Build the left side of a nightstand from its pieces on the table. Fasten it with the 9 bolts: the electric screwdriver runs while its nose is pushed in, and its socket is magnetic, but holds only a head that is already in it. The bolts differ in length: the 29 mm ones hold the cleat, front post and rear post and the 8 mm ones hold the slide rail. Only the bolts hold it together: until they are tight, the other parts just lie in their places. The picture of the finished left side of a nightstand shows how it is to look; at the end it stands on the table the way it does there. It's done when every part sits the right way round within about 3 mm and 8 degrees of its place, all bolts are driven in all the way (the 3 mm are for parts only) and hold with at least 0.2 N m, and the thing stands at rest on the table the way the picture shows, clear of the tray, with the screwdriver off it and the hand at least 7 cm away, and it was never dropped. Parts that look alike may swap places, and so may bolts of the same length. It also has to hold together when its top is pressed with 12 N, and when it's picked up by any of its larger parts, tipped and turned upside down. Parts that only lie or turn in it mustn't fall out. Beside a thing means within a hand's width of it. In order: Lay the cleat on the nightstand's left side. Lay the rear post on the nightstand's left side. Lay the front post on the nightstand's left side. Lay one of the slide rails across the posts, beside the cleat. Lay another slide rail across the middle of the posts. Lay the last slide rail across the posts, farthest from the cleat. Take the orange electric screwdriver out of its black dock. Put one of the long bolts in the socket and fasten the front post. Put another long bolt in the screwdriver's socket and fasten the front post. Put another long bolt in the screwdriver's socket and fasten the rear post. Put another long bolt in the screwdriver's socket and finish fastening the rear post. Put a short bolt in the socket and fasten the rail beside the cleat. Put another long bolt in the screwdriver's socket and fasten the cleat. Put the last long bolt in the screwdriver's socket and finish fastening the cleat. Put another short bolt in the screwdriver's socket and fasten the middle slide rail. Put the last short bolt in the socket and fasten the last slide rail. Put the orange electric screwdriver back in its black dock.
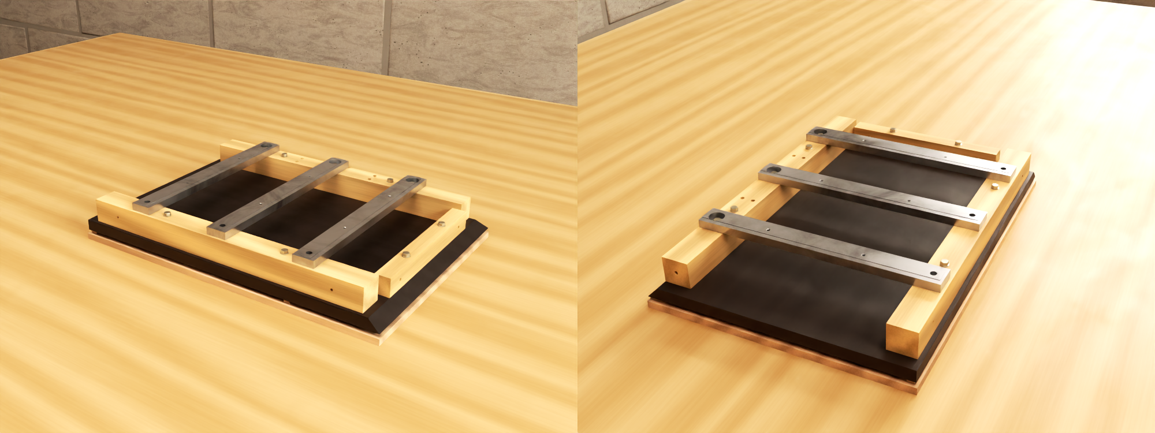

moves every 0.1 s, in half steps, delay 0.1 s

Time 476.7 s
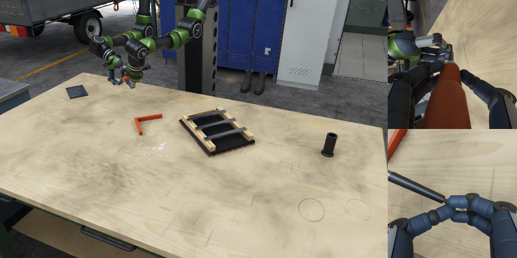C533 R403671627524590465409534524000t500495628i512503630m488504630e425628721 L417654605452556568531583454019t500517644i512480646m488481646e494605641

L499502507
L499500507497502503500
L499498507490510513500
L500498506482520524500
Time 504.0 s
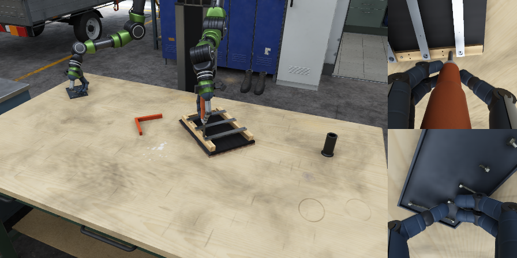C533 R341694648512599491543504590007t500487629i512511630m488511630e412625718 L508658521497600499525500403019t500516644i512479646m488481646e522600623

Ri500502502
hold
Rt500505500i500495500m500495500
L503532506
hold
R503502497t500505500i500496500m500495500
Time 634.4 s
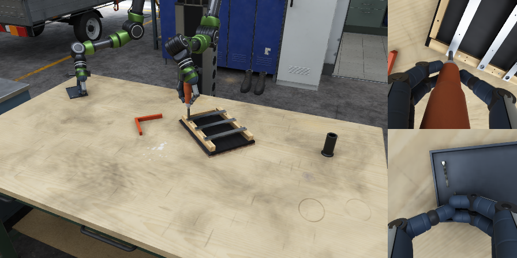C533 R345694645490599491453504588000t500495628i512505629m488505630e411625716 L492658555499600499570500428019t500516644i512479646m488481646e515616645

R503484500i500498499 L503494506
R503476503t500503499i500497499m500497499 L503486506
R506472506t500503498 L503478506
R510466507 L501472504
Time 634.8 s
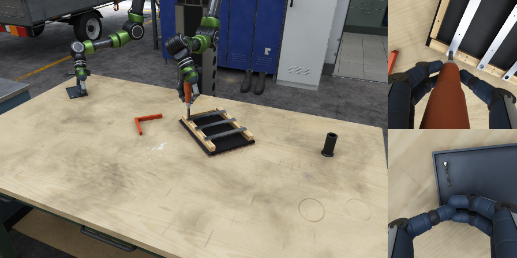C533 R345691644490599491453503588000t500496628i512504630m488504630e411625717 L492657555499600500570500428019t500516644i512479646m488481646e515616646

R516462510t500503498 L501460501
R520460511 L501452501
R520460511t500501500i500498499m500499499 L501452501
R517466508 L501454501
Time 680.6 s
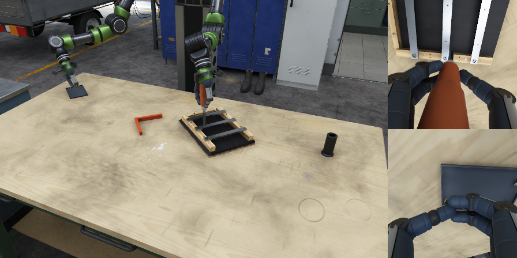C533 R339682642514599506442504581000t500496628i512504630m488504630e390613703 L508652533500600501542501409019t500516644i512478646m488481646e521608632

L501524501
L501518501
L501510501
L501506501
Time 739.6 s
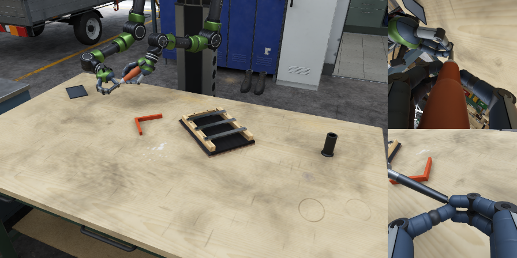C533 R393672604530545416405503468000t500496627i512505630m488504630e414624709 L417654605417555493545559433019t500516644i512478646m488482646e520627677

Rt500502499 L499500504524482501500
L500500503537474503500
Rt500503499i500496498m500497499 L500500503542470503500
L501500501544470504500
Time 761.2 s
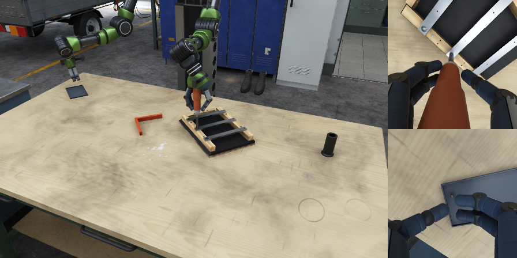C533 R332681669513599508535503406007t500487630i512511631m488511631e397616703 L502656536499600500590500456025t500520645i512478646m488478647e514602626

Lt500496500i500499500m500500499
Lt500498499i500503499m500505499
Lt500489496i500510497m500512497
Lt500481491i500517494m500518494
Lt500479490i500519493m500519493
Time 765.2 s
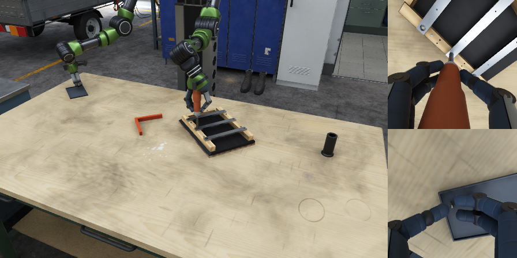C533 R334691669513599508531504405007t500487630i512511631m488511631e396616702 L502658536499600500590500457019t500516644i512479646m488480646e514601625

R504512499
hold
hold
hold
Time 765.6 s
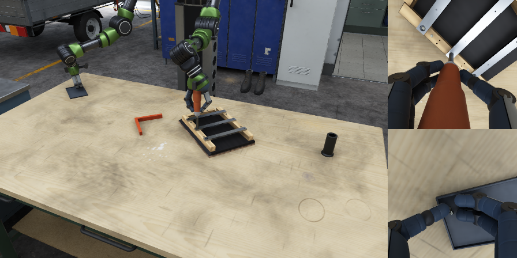C533 R334693669512599507531503405007t500487630i512511631m488511631e396616702 L502658536499600500590501456019t500516644i512479646m488480646e514601625

R501498499
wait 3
R501500499
R503502497
R503504497
hold
R501504499
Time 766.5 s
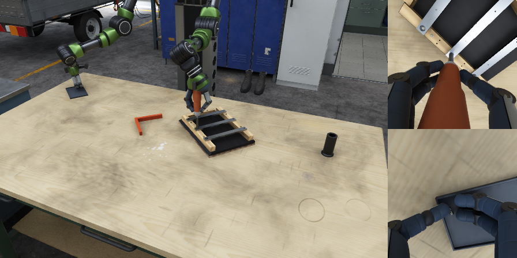C533 R334694669512599507531503405007t500487629i512511631m488511631e396615702 L502658536499600500590501456019t500516644i512479646m488480646e514600625

R501504499
R501506499 L503530506
R501498499m500501500
hold
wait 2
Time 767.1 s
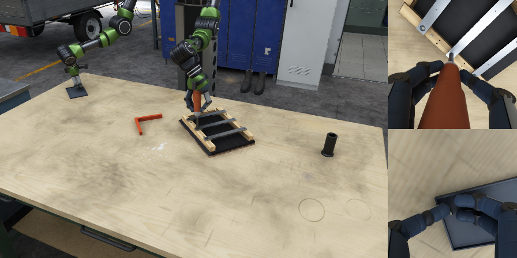C533 R334694669512599507531503405007t500488629i512511631m488512630e396615701 L502658536499600500590500456019t500516644i512479646m488481646e514601625

Rt500499501
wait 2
R503500500
hold
R503502500
hold
Rt500505500i500495500m500495500
hold
Rt500505500i500495500m500495500
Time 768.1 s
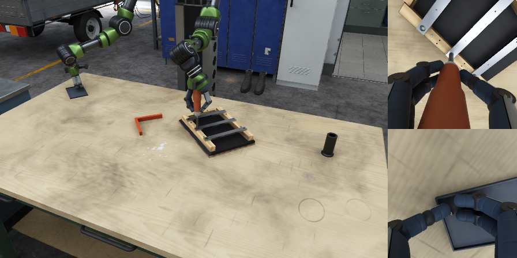C533 R334694669512599507531503405001t500491629i512508631m488509630e396615702 L502658536499600500590501456019t500516644i512479646m488480646e514601625

Rt500504500i500496500m500495500
Rt500502499i500498499m500499500
R503502497t500504498i500497498m500498499
Rt500505497i500496498m500496498
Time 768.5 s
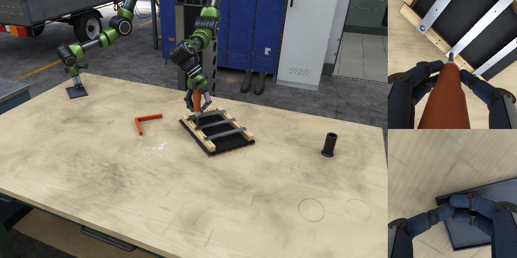C533 R334694669512599507531503405000t500494629i512505630m488506630e396615702 L502658536499600500590500456019t500516644i512479646m488480646e514601625

Ri500496498
R501500499m500497499
hold
Rt500504498
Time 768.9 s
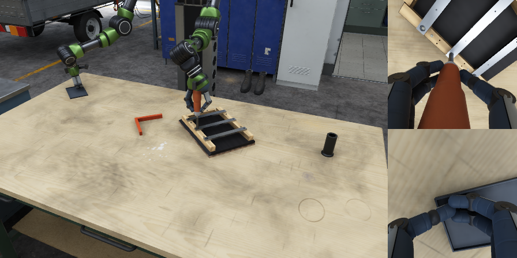C533 R334694669512599507531503405000t500496628i512504630m488505629e396615702 L502658536499600500590501456019t500516644i512479646m488480646e514601625

hold
hold
R501502499m500497499
hold
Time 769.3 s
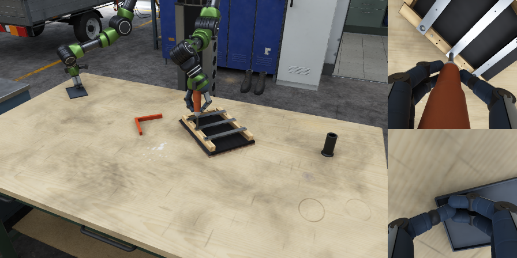C533 R334694669512599507531503405000t500496628i512504630m488505630e396615702 L502658536499600500590501456019t500516644i512479646m488480646e514601625

hold
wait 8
R501500499 L503524506
R501496499 L503514506
R501492499 L503506506
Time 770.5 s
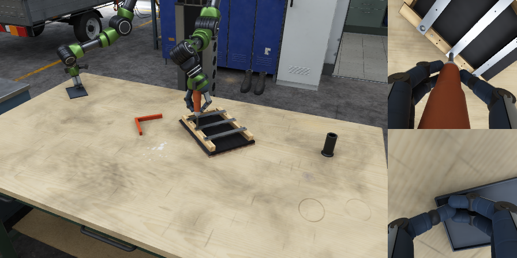C533 R334694669512599507531503405000t500496628i512504630m488505630e396615702 L502658536499600500590501456019t500516644i512479646m488480646e514601625

R503488500 L503496506
R501480501i500497499 L503488506
R499472501 L504480504
R494466500 L504474504
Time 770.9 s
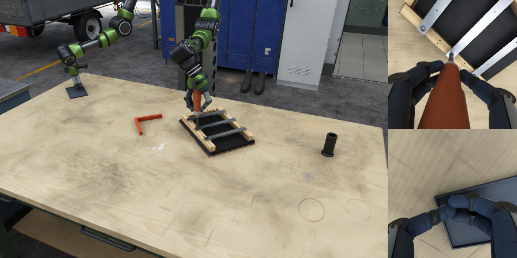C533 R334692669512599507531503405000t500496628i512504630m488505630e397616702 L502657536499600500590501456019t500516644i512480646m488480646e514602626

R489460497m500496498 L503464503t500479490
R484460496 L503454503m500519493
R482460496 L500448503
R484466496 L500450503
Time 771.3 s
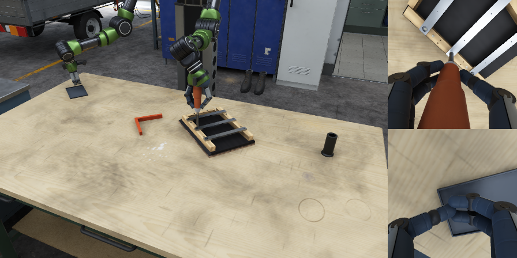C533 R332686668512599507531503405000t500496628i512504630m488505630e396615702 L502652536499600500590501456019t500516644i512480646m488480647e514602627

R487472496 L501452501
R492480497 L501466501
L503478503
hold
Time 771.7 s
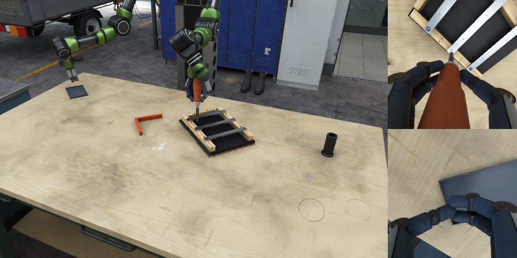C533 R330682667512599507531503405000t500496628i512504630m488505630e394614701 L502646536499600500590500456019t500516644i512480646m488480647e514601626

hold
hold
hold
hold
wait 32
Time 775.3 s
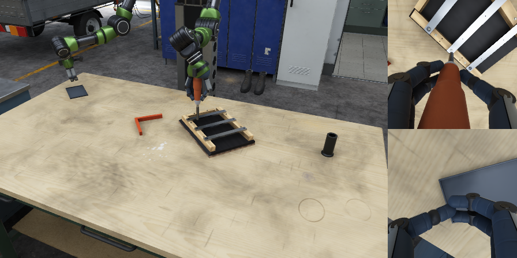C533 R330682667512599507531503405000t500496628i512504630m488505630e394614701 L502645537499600500590500456019t500516644i512480646m488480647e514601626

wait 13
R501496496497502500500 L494496509500500503500
R501494490494506500500 L485498516499502507500
R503492477486514500500 L470498530497506511500
R503488466480522500500 L455500543494508517500
R504486453473528502500 L441500554493512521500
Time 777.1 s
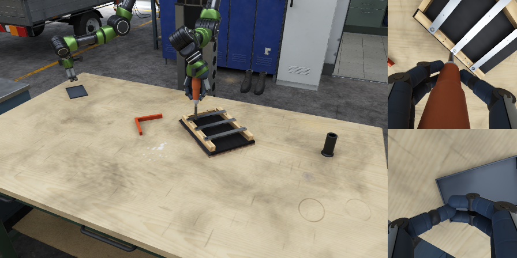C533 R330681665513599503527499404000t500496628i512504630m488505630e394614701 L499645539496600499589503455019t500516644i512480646m488480647e514604629

R503484446469532500500 L430500563492514525500
R505482441466536500500 L427502565490514527500
R504482439465536502500 L424502568492514528500
R505482438465536502500 L424502568492514528500
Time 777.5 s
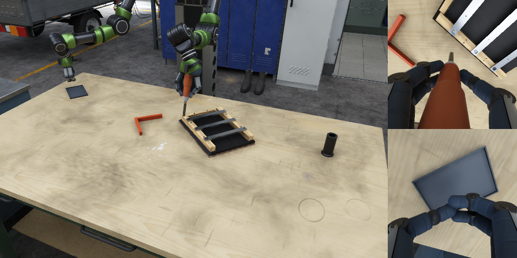C533 R330679655511598484509483402000t500496628i512504630m488505630e393614701 L488646548482598495585513448019t500516644i512480646m488480647e514612639

R507484439465536502500 L425502567492514528500
R507482439465536502500 L425502567490516530500
R507482439463536500500 L427500568490516530500
R507482436463536500500 L427502571492516528500
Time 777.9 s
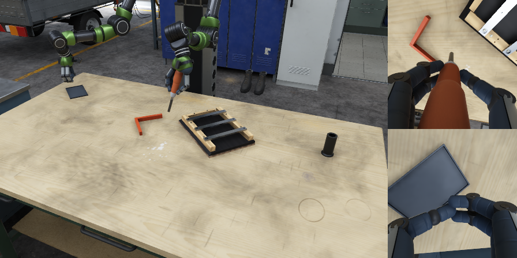C533 R331677645504593464490465407000t500496628i512504630m488505630e395615702 L475647559467594492577522441019t500516644i512480646m488481647e515618649

R507482436463536500500 L425502570492514528500
R508484438465536502500 L425504570492514528500
R508484438465536502500 L425502567490514530500
R508484438466536500500 L427502568490516530500
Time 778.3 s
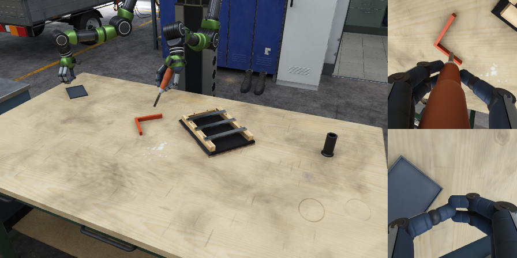C533 R331674634495585447473448419000t500496628i512504630m488505630e397617704 L462647569452587491568530433019t500516644i512480646m488481647e517622659

R510484439467536499500 L427502568490516530500
R515486448473534493500 L427504568492514528500
R522488455479534487500 L427502568492514528500
R531490466489532477500 L427502568492514528500
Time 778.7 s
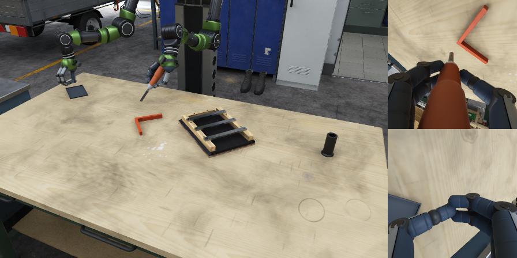C533 R332672624485575436458436436000t500496628i512504630m488505630e400618705 L450648580439578491557536427019t500516644i512480646m488481647e520625668

R539494474494530469500 L425502570490516530500
R547494481500530463500 L424502568490516530500
R549496484503528460500 L424504565492514528500
R549496484504528459500 L431504558492512525500i500519493
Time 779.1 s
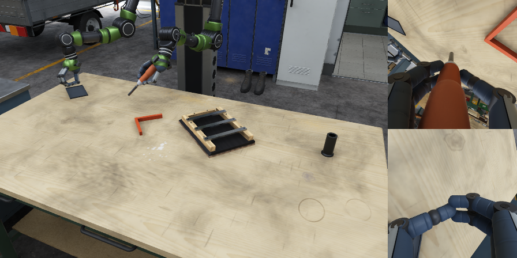C533 R338671620486576436437443447000t500496628i512504630m488505630e400618703 L437649591426567492545540420019t500516644i512480646m488481647e523627675

R549496484504528459500 L438506551493510521500
R549496484504528459500 L449508537496508516500
R549498484504528459500 L460512523
R548498486504528459500 L470514513499504504500
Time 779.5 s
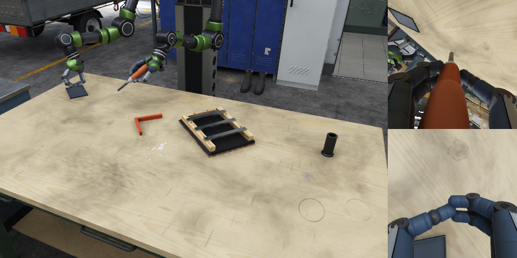C533 R346671617493580440419461457000t500496628i512504630m488505630e399617702 L426650598419559494536542417019t500516644i512480646m488481647e523627677

R549498487503528458500 L475514506
R549496487503528458500 L479512502
R549496487504528459500 L483508500499500501500
R548496486504528459500 L489506500
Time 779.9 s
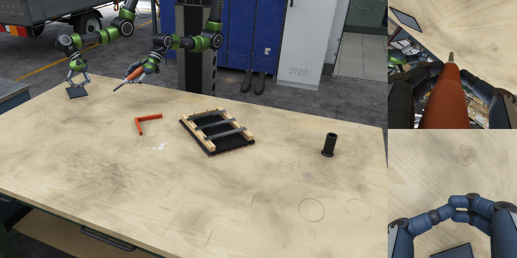C533 R354671615503582442406482470000t500496628i512504630m488505630e399617701 L422652599418558495535542416019t500516644i512480646m488481647e522627676

R549496484503528460500
R549496484503528460500
R551498486504528459500
R549498487503528458500
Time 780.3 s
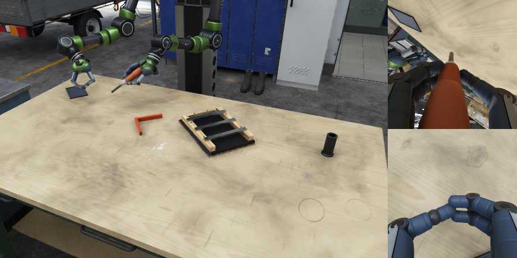C533 R361671612512581443401504486000t500496628i512504630m488505630e400617701 L421653599418557495535542416019t500516644i512480646m488481647e521627676

R549498487503528458500
R549500487503528458500
R549498487504528459500
R549498487504528459500
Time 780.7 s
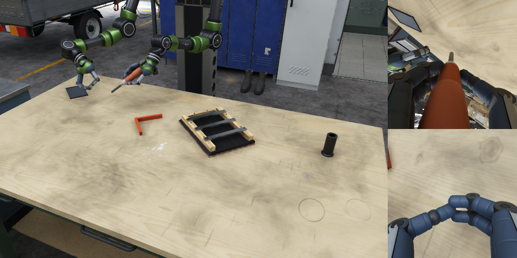C533 R369671610521579442404527501000t500496628i512504630m488505630e402618702 L420653599418557495535542416019t500516644i512480646m488481647e521627676

R549498487503530460500
R549500487503530460500
R548498486503530460500
R548498486504528459500
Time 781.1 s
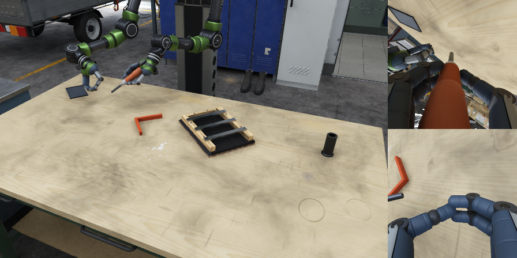C533 R377671607529575440414547517000t500496628i512504630m488505630e406620705 L421653599418557495535542416019t500516644i512480646m488481647e521627676

R549498487503528458500 Lt500480491
R549500487503528458500
R549500487504528459500
R547500487504528462500
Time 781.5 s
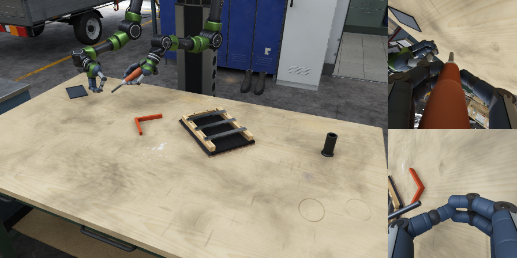C533 R385671605536569437430565531000t500496628i512504630m488505630e410622707 L421653599418557495535542416019t500516644i512480646m488481647e521627676

R545500489503526466500
R537498491501522470500
R527498496501516479500
R516498499
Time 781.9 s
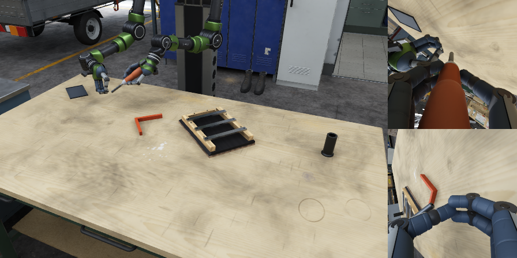C533 R391671603540563433449575541000t500496628i512504630m488504630e414624711 L421653599418557495534542416019t500516644i512480646m488481647e521627676

R508498500500504494500
hold
hold
hold
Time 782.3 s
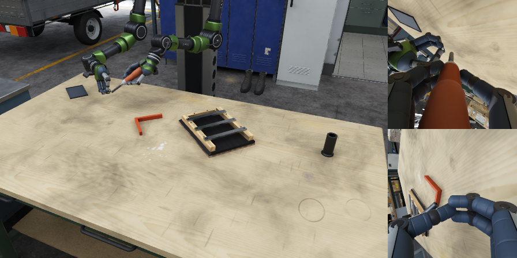C533 R392671602540562432453577542000t500496628i512504630m488504630e415625711 L421653599418557495534542416019t500516644i512480646m488481647e521627676

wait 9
L500496508
L499496516
L497496523
L497496525
L496496527
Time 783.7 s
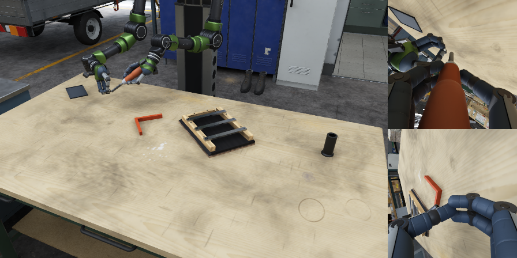C533 R392671602540562432453577542000t500496628i512504630m488504630e415625711 L420653601418557495534542416019t500516644i512480646m488481647e522627677

L496494524
L493498518
L492500511
L492504506
